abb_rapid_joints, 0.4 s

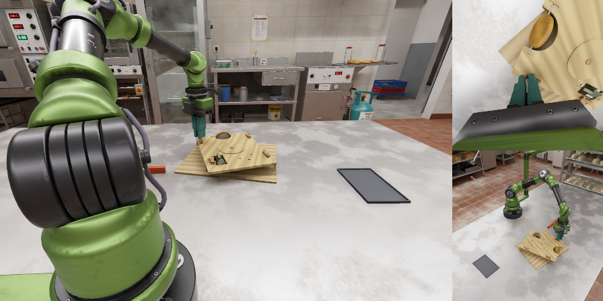R joints -26 55 -54 81 23 80 163, 502 -51 63, 0 0 -100, -63 -77 0, 8. Camera -174 -122 314, 90 -2 -43, -3 -100 -1
MoveAbsJ [-26.3,54.9,-54.1,80.8,23.2,79.7,162.8], vmax, fine, tool0;
g_MoveTo 7.8;

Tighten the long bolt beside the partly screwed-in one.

MoveAbsJ [-26.3,54.9,-54.1,80.7,23.1,79.8,162.8], vmax, fine, tool0;
g_MoveTo 8.8;
